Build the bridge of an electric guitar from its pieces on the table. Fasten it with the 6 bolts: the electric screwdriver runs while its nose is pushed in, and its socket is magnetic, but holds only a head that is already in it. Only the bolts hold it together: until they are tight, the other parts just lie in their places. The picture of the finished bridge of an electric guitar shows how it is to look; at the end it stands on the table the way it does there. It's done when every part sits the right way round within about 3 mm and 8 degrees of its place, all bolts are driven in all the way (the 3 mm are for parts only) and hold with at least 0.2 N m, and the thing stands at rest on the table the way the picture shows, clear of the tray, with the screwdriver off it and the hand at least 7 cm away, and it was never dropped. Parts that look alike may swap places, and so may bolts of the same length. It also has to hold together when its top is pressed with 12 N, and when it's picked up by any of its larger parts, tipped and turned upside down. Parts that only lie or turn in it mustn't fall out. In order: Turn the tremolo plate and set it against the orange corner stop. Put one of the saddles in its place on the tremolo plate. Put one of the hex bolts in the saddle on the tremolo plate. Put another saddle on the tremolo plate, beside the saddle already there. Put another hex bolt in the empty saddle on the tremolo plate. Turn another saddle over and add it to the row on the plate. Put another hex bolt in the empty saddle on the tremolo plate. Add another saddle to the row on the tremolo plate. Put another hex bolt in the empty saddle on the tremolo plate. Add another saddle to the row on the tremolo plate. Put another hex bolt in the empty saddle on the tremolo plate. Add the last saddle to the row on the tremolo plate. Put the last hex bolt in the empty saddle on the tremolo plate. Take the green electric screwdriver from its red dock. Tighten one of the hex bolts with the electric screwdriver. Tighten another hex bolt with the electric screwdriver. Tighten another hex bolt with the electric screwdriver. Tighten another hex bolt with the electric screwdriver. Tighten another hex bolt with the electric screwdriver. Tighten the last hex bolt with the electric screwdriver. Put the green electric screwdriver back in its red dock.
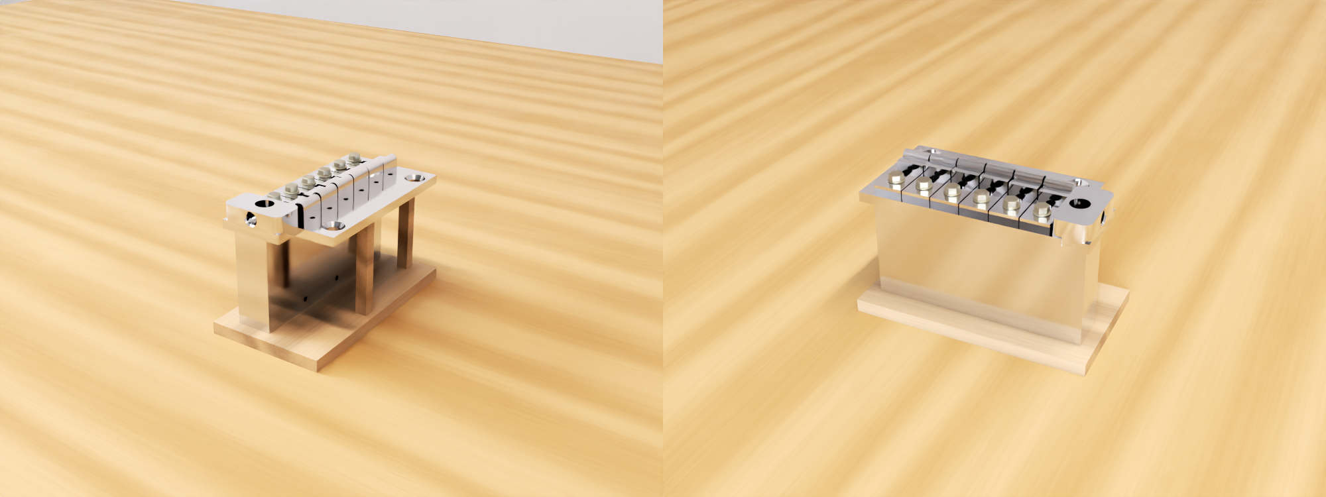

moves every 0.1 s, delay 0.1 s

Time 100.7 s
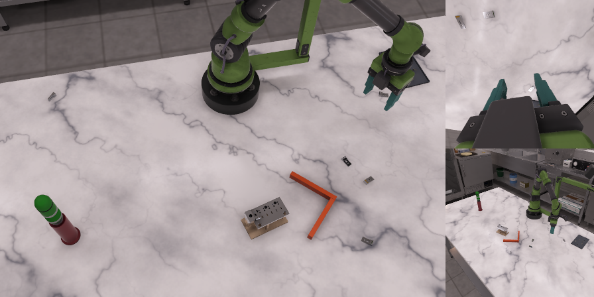C560 R605748436500600500434500576060e539651446

R533508545501497500500e527518493
R531508544501496500500e528521493
R530508544500496499500e529523495
R530508545500496499500e531527499
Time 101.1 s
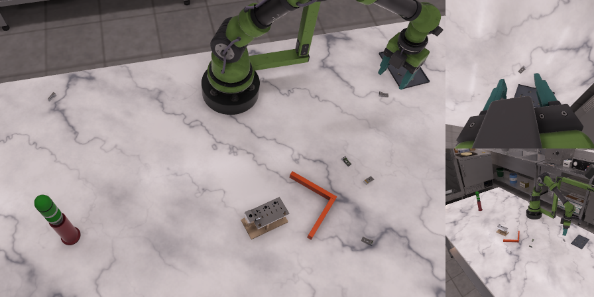C560 R619751455499600500431499572060e551659443

R527508541500497499500e530528502
R524508534500497500500e526527503
R518506526e520522503
R512503518e513516502
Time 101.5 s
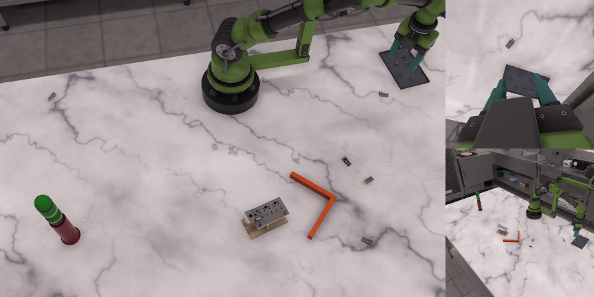C560 R630754473499600500427499569060e564671444

R506501510500499499500
hold
hold
hold
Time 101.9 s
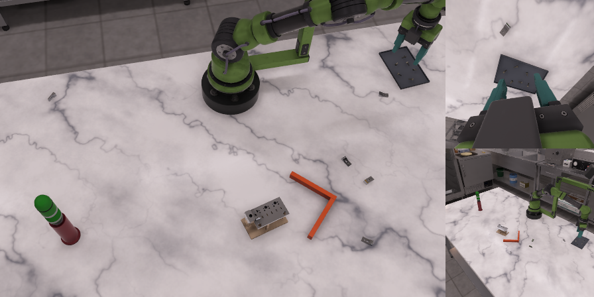C560 R633755478499600500426500568060e567675445

hold
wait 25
R501500500500497500500e502504496
R502501500500493500466e503507492
R502502500501487500500e504511489
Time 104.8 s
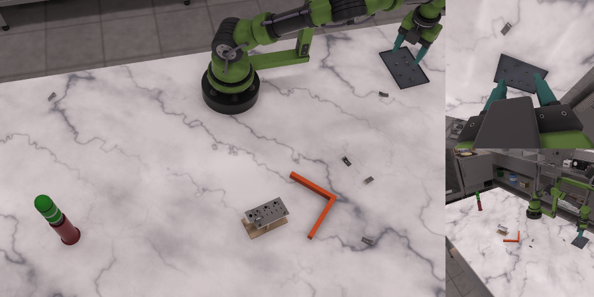C560 R634755478500600500424500565060e567675444

R503503501501479500500e505512490
R504504500500473500500
R504505501500468500500
R505505501501465499500
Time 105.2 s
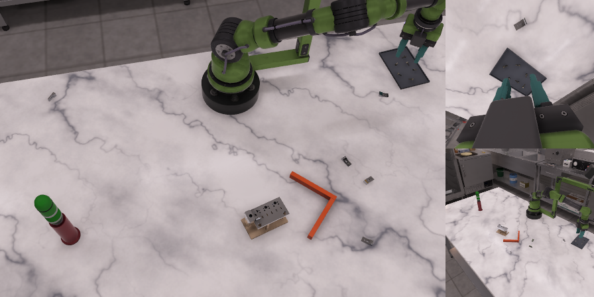C560 R635757478500600501407499536036e569680441

R505506501501465500500e505510497
R505506501501465500500
R505505501501465500500
R505505501501465500500
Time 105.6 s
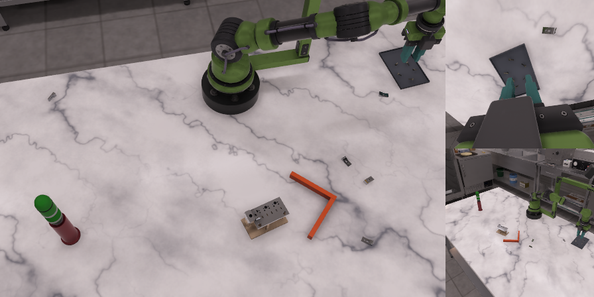C560 R637759479499600502401500484026e571684440

R506505501501465500500
R505506501500464500500
R505505500500464500500e506511502
R505505500501465501500
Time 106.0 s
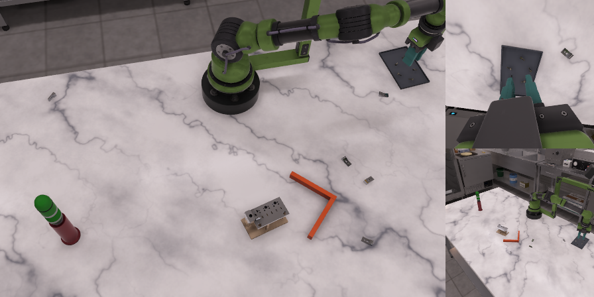C560 R639761479498600502423500436026e574687442

R505505500501465501500
R505506501500465501500e506514503
R505505500500465500500
R505505500500468500500
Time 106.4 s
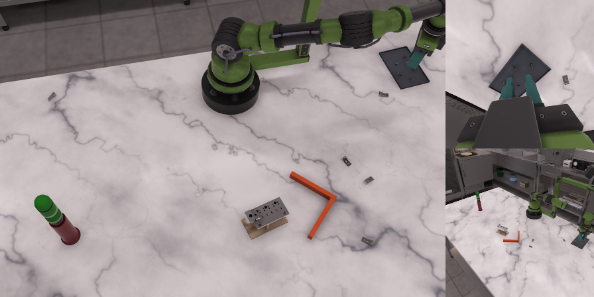C560 R642764480495600502466500406026e576692443

R504505501500472501500
R503504501500478501500e504508503
R502502500500485500500e503509498
R501501500500492500500
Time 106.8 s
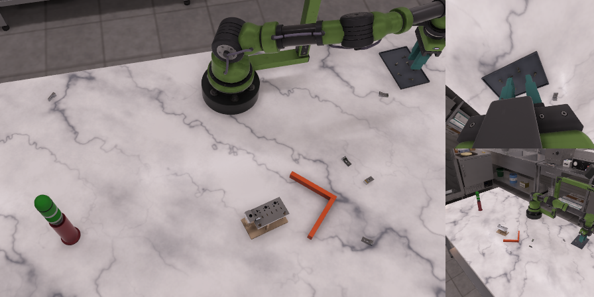C560 R643765480494600500504500400026e578696445

hold
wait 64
R500500500500500500485
hold
hold
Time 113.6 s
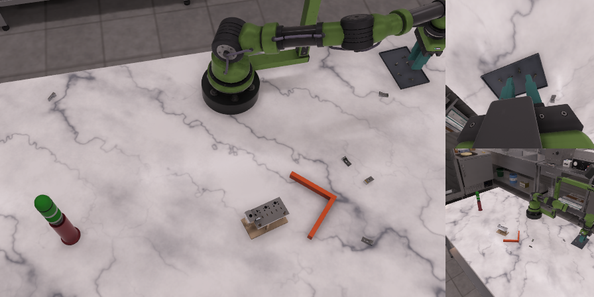C560 R643766480494600500508500400026e578697445

hold
hold
hold
R500501500
R499503500
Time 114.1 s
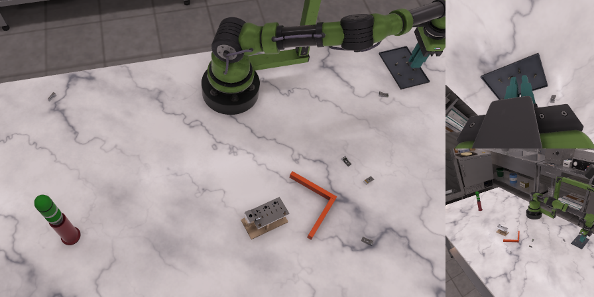C560 R643766480494600500508500400011e578697445

R498506500
R498509500
R499511499
R499511499
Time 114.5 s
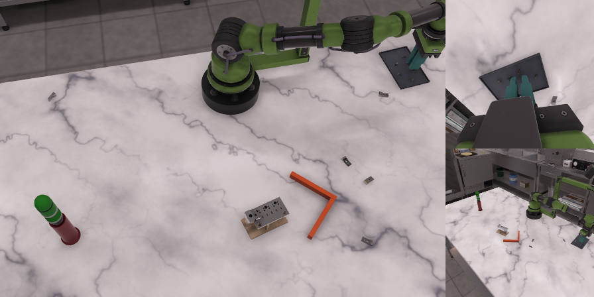C560 R643768480494600500508500400011e578698444

R499509499
R500507499
R501505500
R501504500
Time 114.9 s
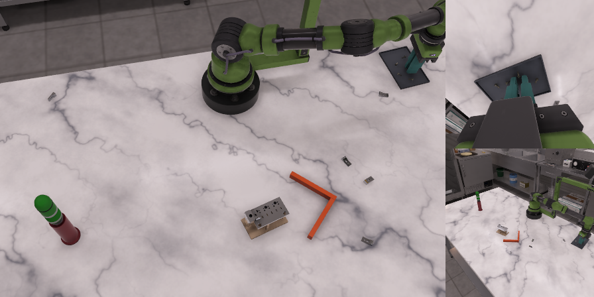C560 R643772479494600500508500400011e579700443

hold
hold
R500501500500500500489
hold
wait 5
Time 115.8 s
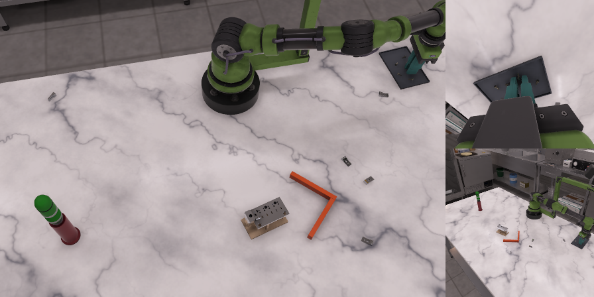C560 R643773480494600500508500400011e579700444

hold
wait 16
R500499501
R500497501
R500491500
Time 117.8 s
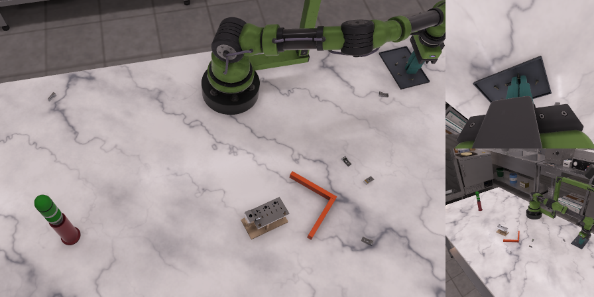C560 R643773479494600500508500400006e579700444

R498485499
R492482494500500502500e495490492
R484481488500499504500
R476483480499498506500
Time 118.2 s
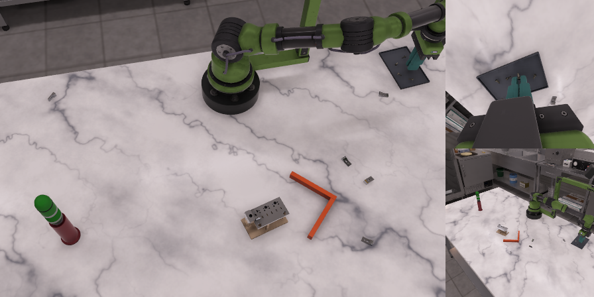C560 R641767478493600500508500400006e578697442

R467485474499497508500
R461487469499497510500
R458488466499496511500e479482472
R457489465499496511500
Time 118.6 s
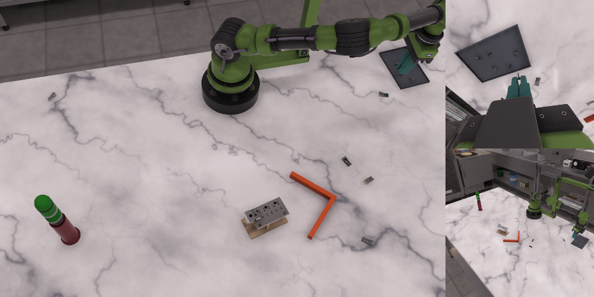C560 R628760468483599498512500401006e571688432

R458490465498496511500
R457490466498496511500
R456490466498497511500e476484482
R456491465498497511500
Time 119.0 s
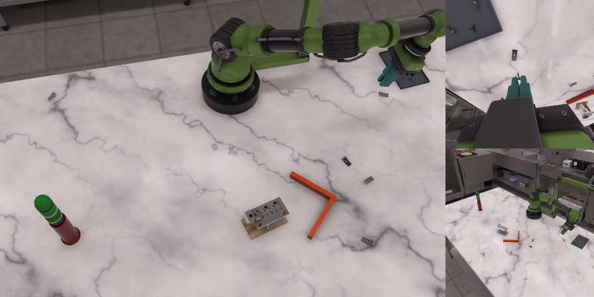C560 R610756452469595495518500402006e561680423

R456492464498496511500
R456493463498496511500
R456493463498496511500e475486491
R456494463497496511500
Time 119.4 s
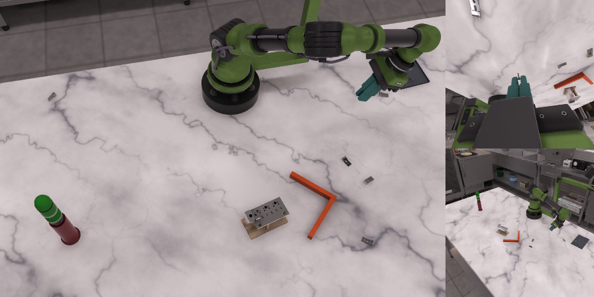C560 R591752437455589490523500403006e550673416

R455496463497496511500
R454497462497496511500e476487496
R454496462497496511500
R455496463497496510500
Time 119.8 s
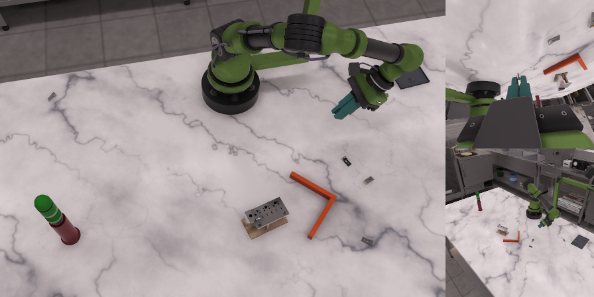C560 R575750423444582484528501404006e539667414

R456497463496496510500
R457499463496496511500e483493499
R458500464496496511500
R458501465496496510500
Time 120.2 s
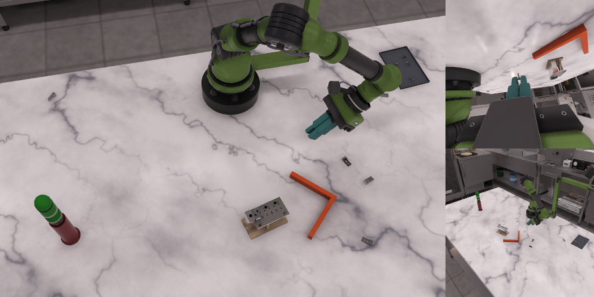C560 R555749406434571477533500406006e530662414

R458501464496496510500
R459501463496496510500
R459502463496496510500e488502494
R462502465496496509500
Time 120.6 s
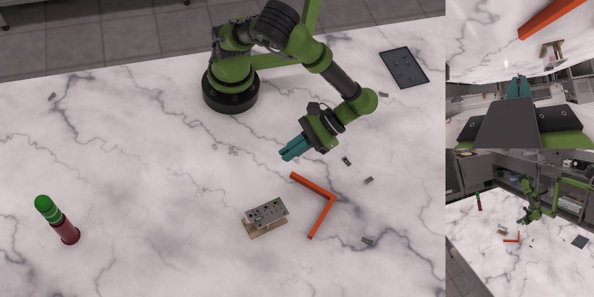C560 R535750388425558468539501408006e525660413

R466502469496497507500
R475501477497498505500
R484501484498498504500
R492501491
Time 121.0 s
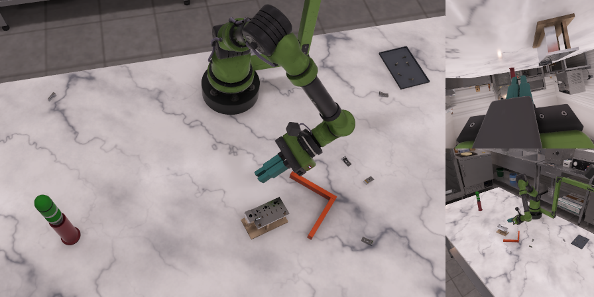C560 R521750375420547463543500409006e521661411

hold
hold
hold
hold
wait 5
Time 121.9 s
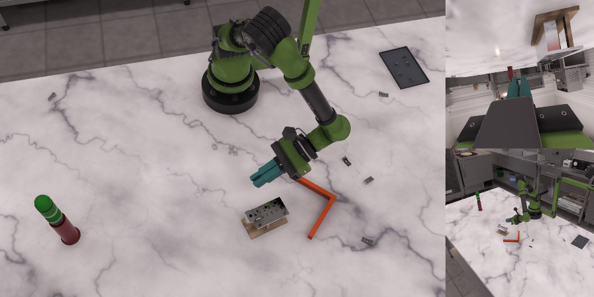C560 R519751373420546461544500410006e521662410

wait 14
R499500498
R498500491
R497501483
R497502474
R497503469e497510488
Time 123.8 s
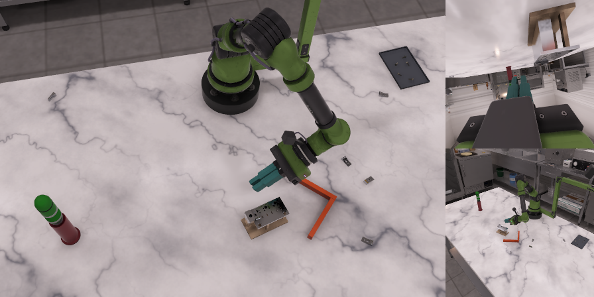C560 R518751369420546461544500410006e521663409

R497503471
R498504477
R499505487
R499506496
